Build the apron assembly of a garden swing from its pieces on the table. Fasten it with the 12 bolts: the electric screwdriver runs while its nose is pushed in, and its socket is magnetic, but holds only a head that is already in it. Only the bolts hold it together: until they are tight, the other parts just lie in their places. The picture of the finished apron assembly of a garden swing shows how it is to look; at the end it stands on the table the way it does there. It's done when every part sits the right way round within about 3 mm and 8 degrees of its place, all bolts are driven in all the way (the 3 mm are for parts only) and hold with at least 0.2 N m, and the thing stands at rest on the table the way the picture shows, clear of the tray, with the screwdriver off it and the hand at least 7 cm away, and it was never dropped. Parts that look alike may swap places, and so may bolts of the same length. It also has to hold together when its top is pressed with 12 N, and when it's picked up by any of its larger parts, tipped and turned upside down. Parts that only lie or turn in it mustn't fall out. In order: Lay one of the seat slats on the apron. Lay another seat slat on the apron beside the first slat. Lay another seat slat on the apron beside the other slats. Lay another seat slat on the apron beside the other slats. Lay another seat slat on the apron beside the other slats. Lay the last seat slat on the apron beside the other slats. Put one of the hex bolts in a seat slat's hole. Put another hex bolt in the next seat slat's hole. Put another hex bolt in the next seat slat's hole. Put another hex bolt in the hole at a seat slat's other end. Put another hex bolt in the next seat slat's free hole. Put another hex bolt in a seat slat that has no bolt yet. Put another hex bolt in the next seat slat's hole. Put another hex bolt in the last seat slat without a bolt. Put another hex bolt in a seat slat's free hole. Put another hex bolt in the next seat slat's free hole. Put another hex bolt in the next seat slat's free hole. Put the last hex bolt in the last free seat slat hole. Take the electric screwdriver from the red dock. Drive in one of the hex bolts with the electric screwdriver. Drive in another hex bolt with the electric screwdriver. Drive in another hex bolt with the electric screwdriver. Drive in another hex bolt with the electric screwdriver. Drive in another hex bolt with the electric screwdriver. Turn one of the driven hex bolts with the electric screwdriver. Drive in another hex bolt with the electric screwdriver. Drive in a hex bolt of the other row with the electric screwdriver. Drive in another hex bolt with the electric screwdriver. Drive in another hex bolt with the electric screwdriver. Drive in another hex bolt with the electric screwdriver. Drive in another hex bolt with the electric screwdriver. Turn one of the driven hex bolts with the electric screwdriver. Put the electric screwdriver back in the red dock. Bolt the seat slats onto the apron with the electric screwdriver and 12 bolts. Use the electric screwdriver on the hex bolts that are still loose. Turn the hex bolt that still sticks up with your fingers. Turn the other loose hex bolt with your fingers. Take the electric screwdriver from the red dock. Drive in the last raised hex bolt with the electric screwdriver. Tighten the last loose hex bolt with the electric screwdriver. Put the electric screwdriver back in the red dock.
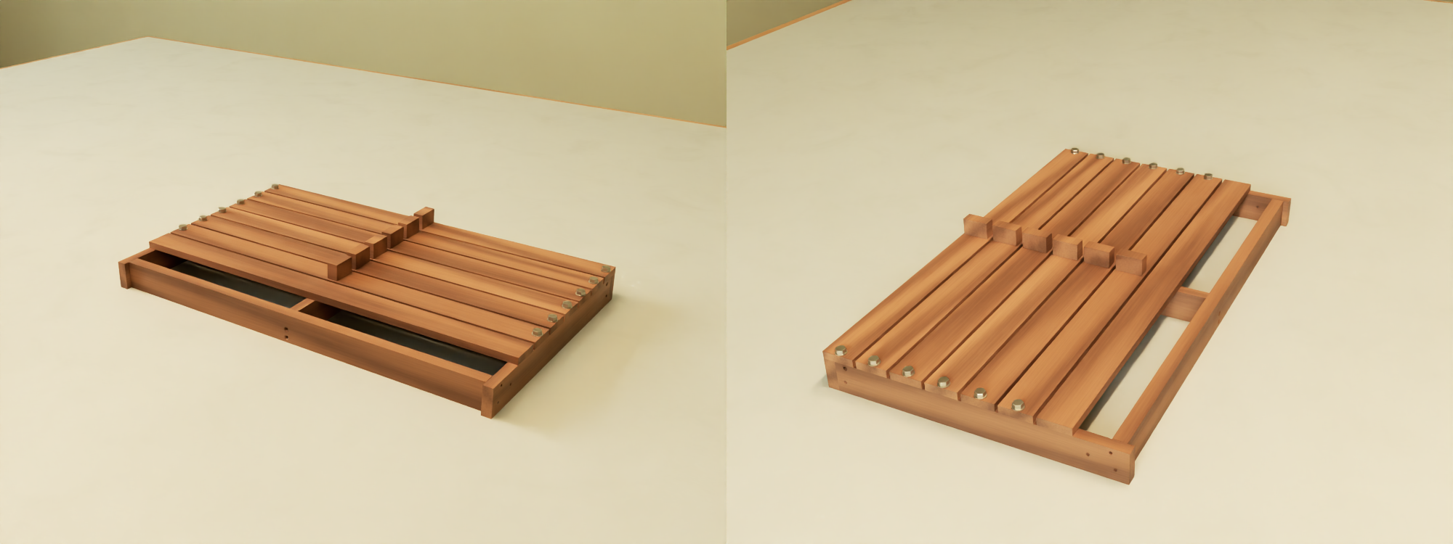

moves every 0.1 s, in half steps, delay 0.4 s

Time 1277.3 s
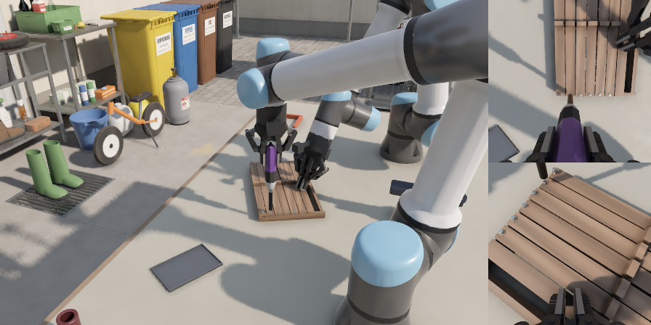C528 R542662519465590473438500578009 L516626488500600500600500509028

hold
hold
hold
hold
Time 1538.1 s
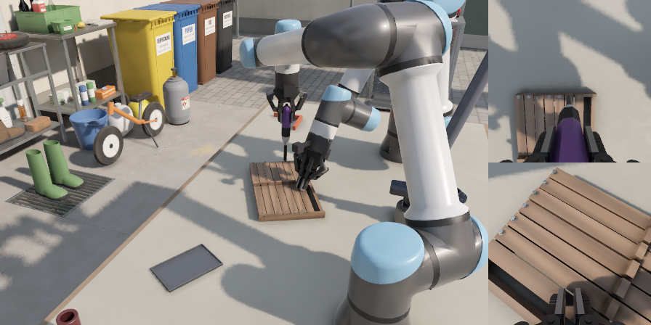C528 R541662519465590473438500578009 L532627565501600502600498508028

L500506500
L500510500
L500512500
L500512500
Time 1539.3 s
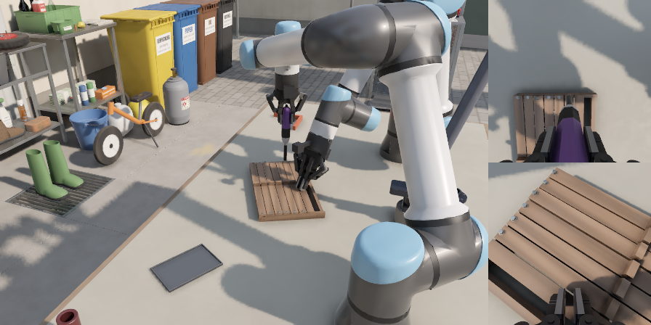C528 R541662519465590473438500578009 L532628566501600502600498508028

hold
hold
hold
hold
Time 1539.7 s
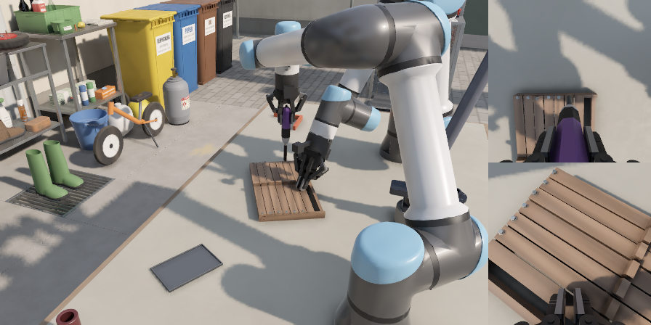C528 R541662519465590473438500578009 L532628566502600502600498508028

hold
hold
hold
hold
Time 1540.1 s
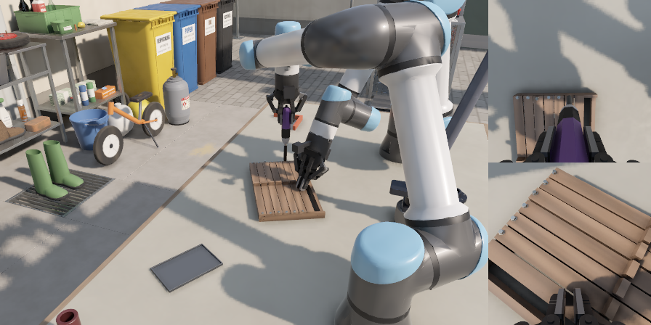C528 R541662519465590473438500578009 L532628566502600502600498508028

L499516498
hold
L500514500
hold
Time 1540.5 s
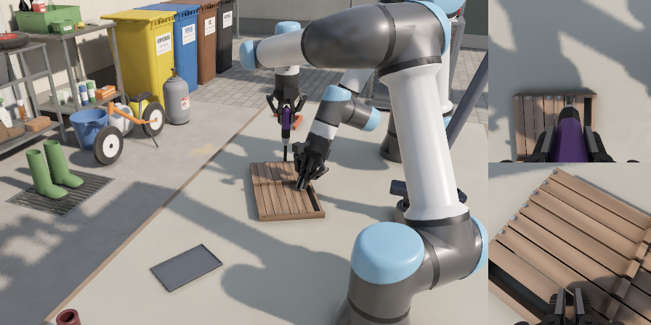C528 R541662519465590473438500578009 L532628566502600502600498508028

hold
hold
L500514500
hold
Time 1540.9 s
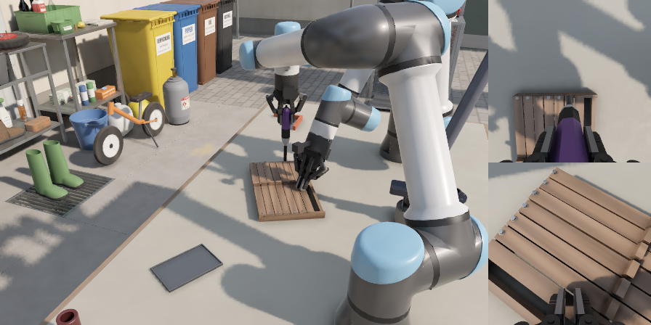C528 R541662519465590473438500578009 L532628566502600502600498508028

hold
hold
L499514498
hold
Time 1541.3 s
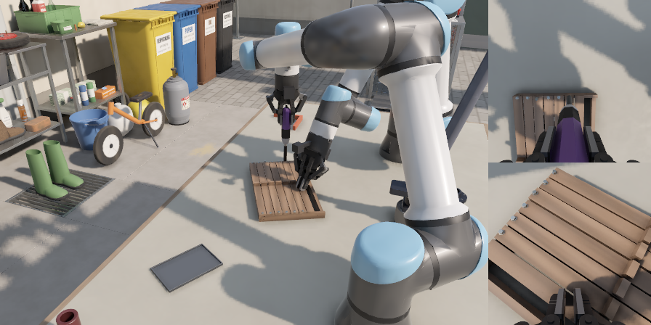C528 R541662519465590473438500578009 L532629566502600502600498508028

hold
L502514499
hold
L500514500
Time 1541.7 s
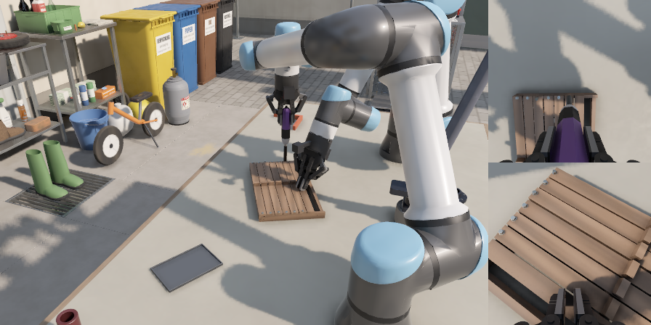C528 R541662519465590473438500578009 L532629565502600502600498508028

hold
hold
hold
L500514500
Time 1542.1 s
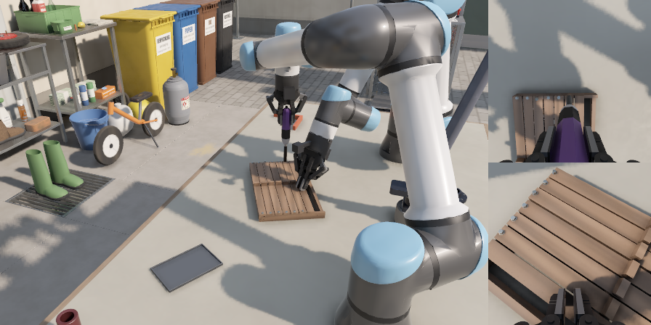C528 R541662519465590473438500578009 L532629566501600502600498508028

hold
hold
hold
hold
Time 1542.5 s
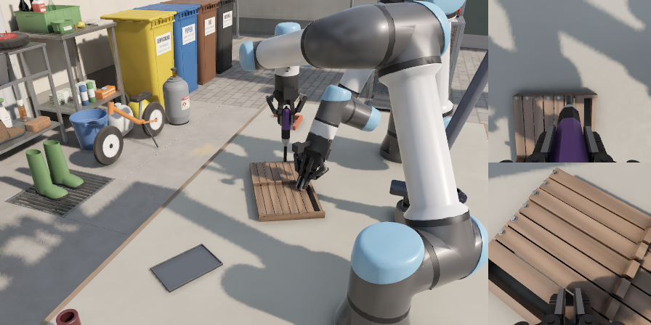C528 R541662519465590473438500578009 L532629566502600502600498508028

hold
hold
hold
hold
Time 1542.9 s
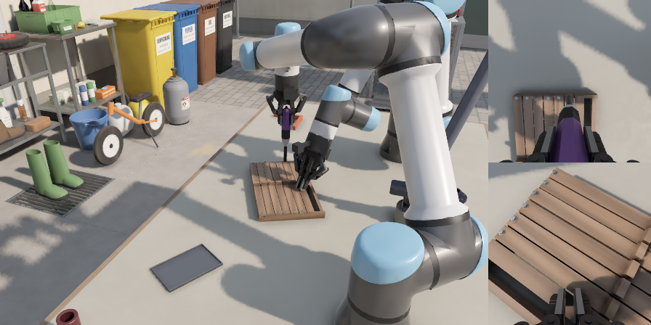C528 R541662519465590473438500578009 L532629566502600502600498508028

hold
hold
hold
hold
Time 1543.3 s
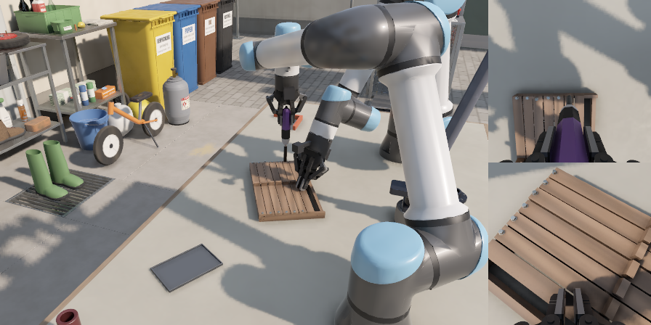C528 R541662519465590473438500578009 L532629566502600502600498508028

hold
hold
hold
hold
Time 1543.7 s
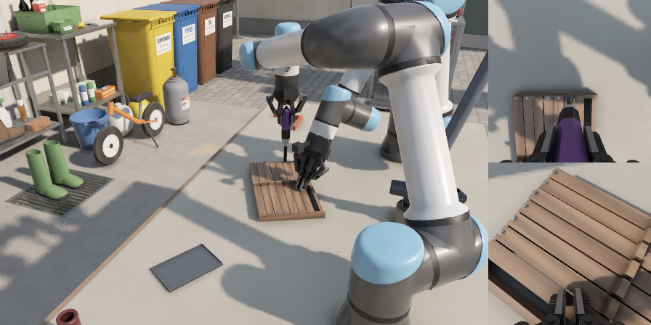C528 R541662519465590473438500578009 L532629566502600502600498508028

hold
hold
hold
hold
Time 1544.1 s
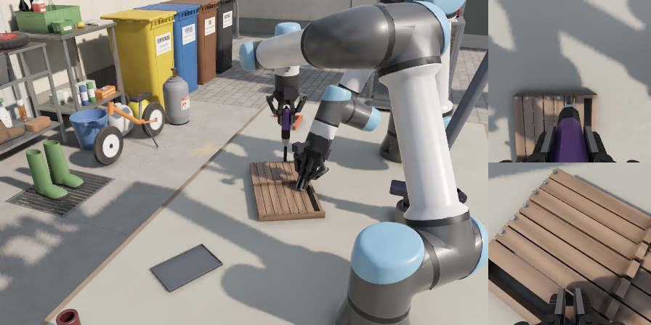C528 R541662519465590473438500578009 L532629566502600502600498508028

hold
hold
hold
hold
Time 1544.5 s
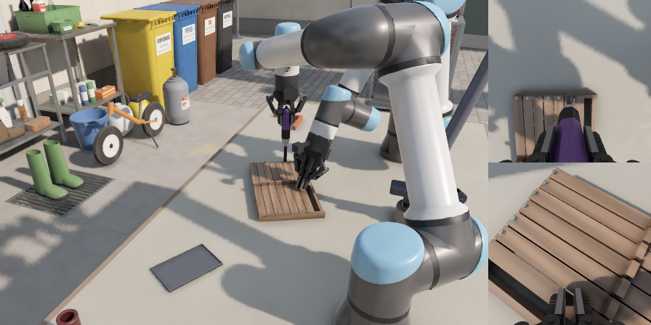C528 R541662519465590473438500578009 L532629566502600502600498508028

hold
hold
hold
hold
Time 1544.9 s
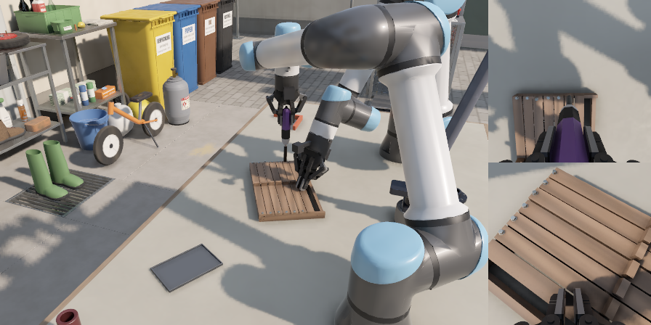C528 R541662519465590473438500578009 L532629566502600502600498508028

hold
hold
hold
hold
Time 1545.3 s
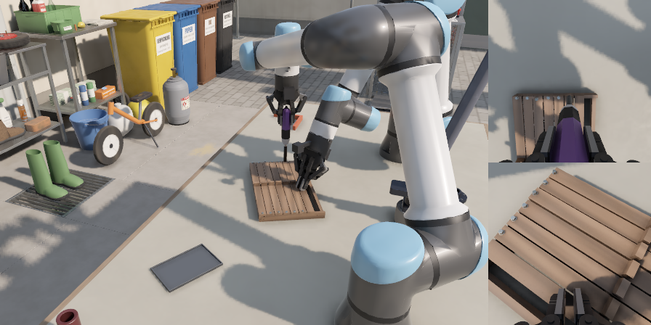C528 R541662519465590473438500578009 L532629566502600502600498508028

hold
hold
hold
hold
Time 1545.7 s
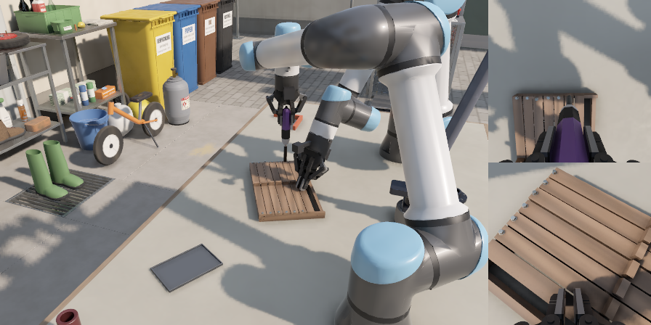C528 R541662519465590473438500578009 L532629566502600502600498508028

hold
hold
hold
hold
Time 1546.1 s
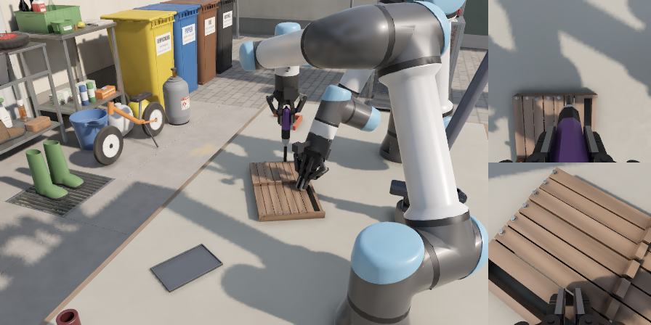C528 R541662519465590473438500578009 L532629566502600502600498508028

hold
hold
hold
hold
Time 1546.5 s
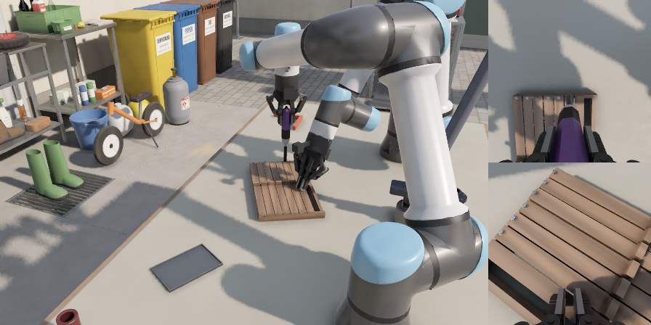C528 R541662519465590473438500578009 L532629566502600502600498508028

hold
hold
hold
hold
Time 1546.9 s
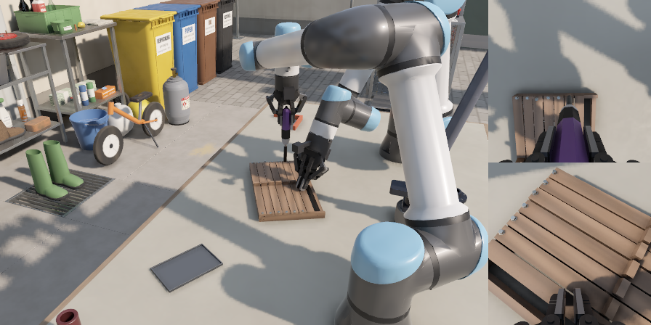C528 R541662519465590473438500578009 L532629566502600502600498508028

hold
hold
hold
hold
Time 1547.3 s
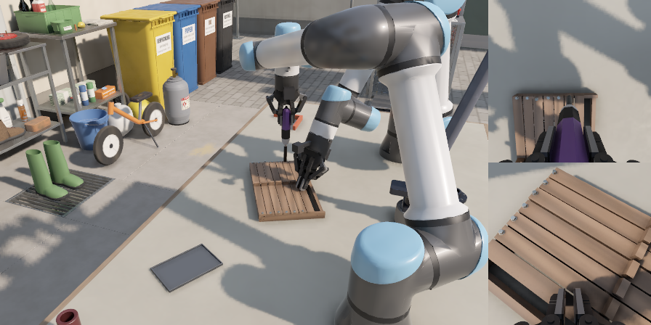C528 R541662519465590473438500578009 L532629566502600502600498508028

hold
hold
hold
hold
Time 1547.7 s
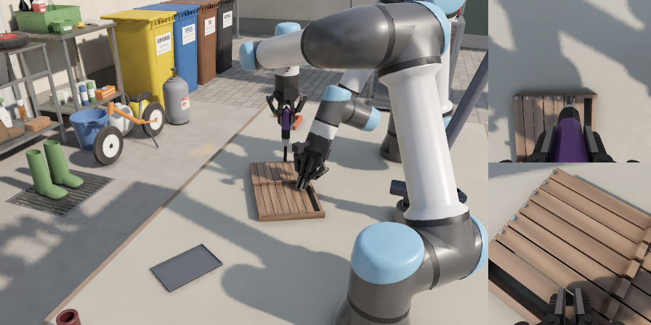C528 R541662519465590473438500578009 L532629566502600502600498508028

hold
hold
hold
hold
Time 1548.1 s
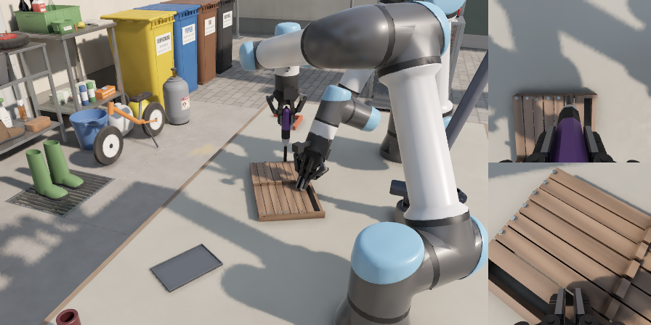C528 R541662519465590473438500578009 L532629566502600502600498508028

hold
hold
hold
hold
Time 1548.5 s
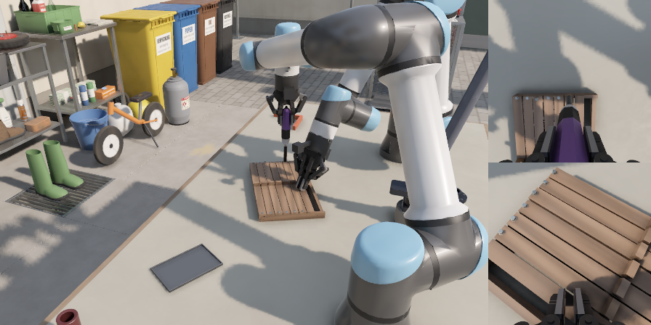C528 R541662519465590473438500578009 L532629566502600502600498508028

hold
hold
hold
hold
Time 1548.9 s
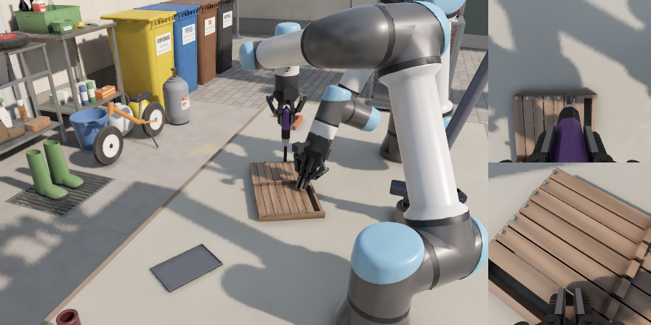C528 R541662519465590473438500578009 L532629566502600502600498508028

hold
L499510498
L499500498
L500490500
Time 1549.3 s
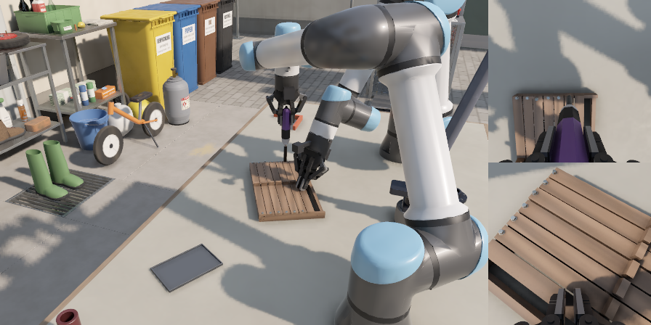C528 R541662519465590473438500578009 L532629566502600502600498508028

L500480500
L500472500
L500470500
L502482499
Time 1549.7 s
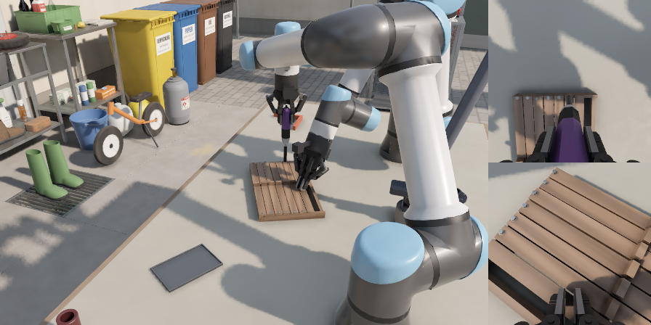C528 R541662519465590473438500578009 L532628566502600502600498508028

L500492500
hold
hold
L500498500
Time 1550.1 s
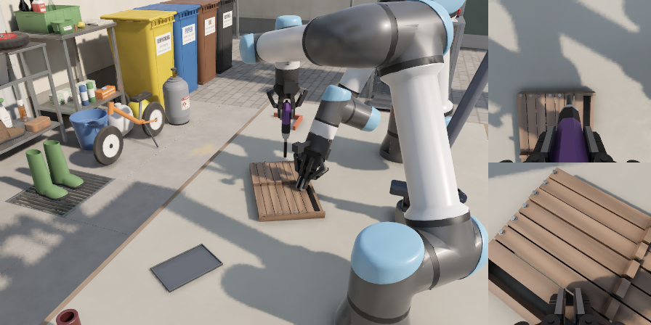C528 R541662519465590473438500578009 L532623565501600502600499508028

hold
hold
hold
hold
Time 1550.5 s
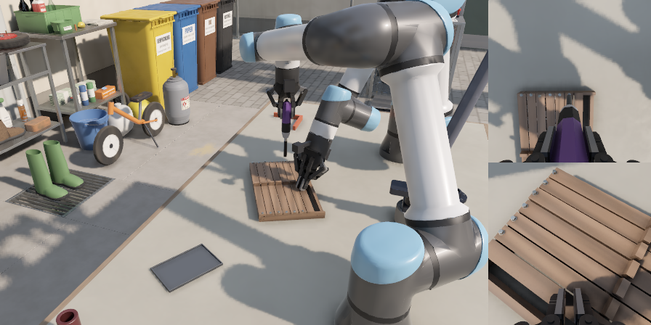C528 R541662519465590473438500578009 L532623565501600502600499508028

hold
hold
hold
hold
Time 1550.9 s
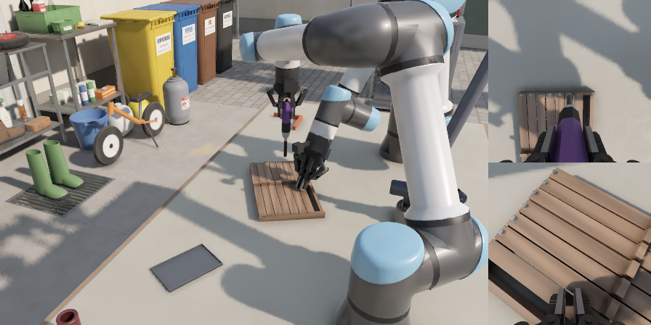C528 R541662519465590473438500578009 L532623565501600502600499508028

hold
hold
hold
hold
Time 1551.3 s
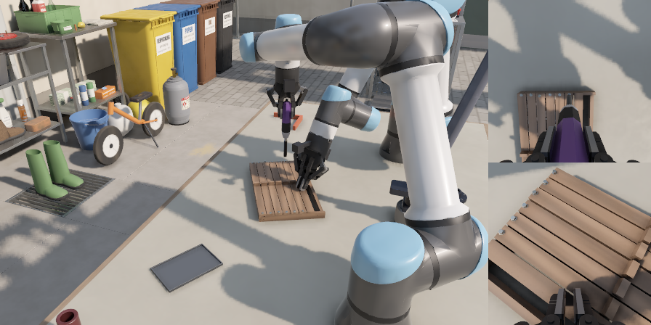C528 R541662519465590473438500578009 L532623565501600502600499508028

hold
hold
hold
hold
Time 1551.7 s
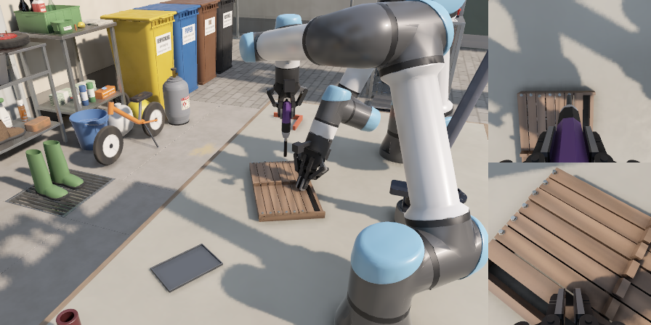C528 R541662519465590473438500578009 L532623565501600502600499508028

hold
hold
hold
hold
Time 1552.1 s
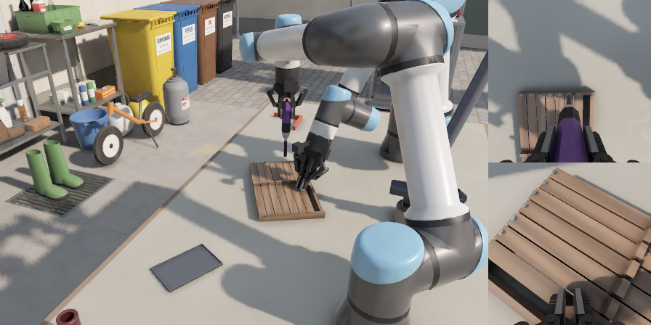C528 R541662519465590473438500578009 L532623565501600502600499508028

hold
hold
hold
hold
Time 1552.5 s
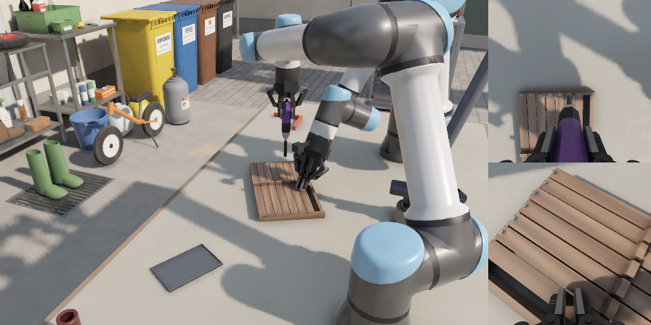C528 R541662519465590473438500578009 L532623565501600502600499508028

hold
hold
hold
hold
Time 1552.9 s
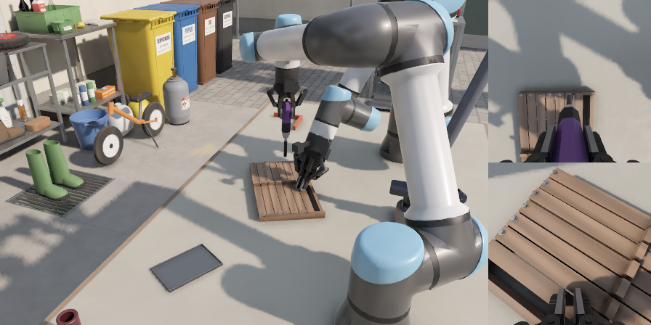C528 R541662519465590473438500578009 L532623565501600502600499508028

hold
hold
hold
hold
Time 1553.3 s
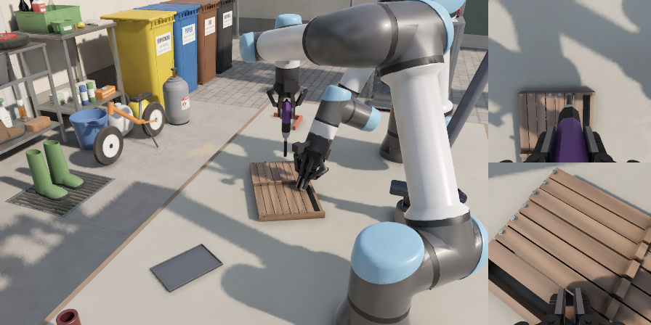C528 R541662519465590473438500578009 L532623565501600502600499508028

hold
hold
hold
hold
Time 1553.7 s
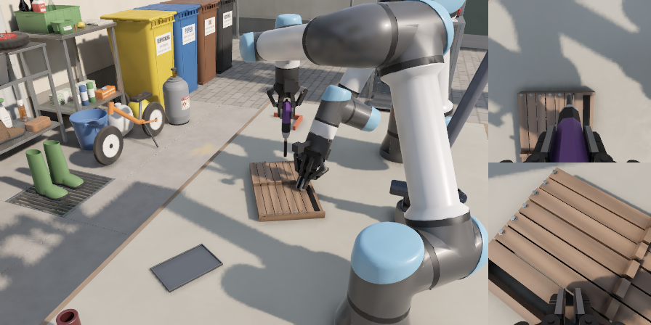C528 R541662519465590473438500578009 L532623565501600502600499508028

hold
hold
hold
L499490498
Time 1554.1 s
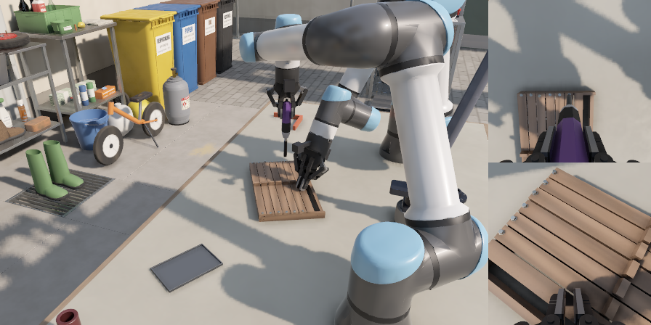C528 R541662519465590473438500578009 L532623565501600502600499508028

L495466496
L482448487
L453448469
L433460448
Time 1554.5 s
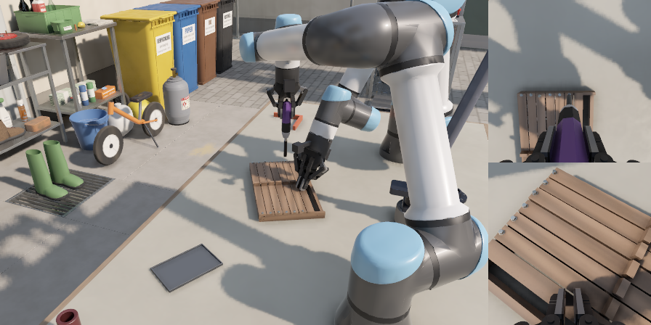C528 R541662519465590473438500578009 L532622565501600502600499508028

L430474431
L440484419
L448492410
R502510499 L463496404
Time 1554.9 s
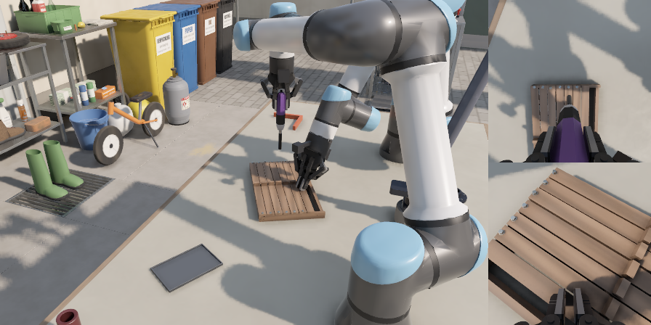C528 R541662519465590473438500578009 L523612559501600503600498508028

R504492498 L473496401
R501468497500498500500 L484496399
R493442495497496504500 L492500397
R479438486495492507497 L499502394
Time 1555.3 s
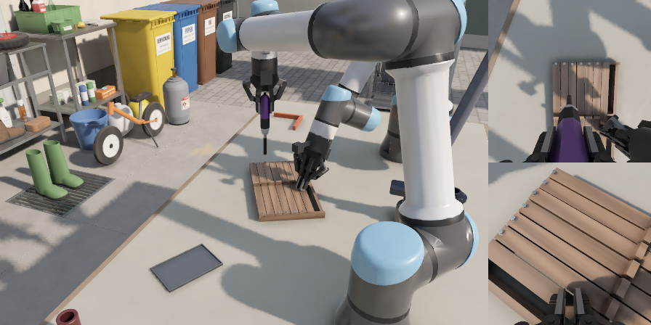C528 R541662519466590473438500578009 L512611540502600503600498508028

R456454474491488509500 L504504395
R435470460488486511500 L512506398
R425480454486486512500 L530512404498500501500
R430492456488486511500 L546516413
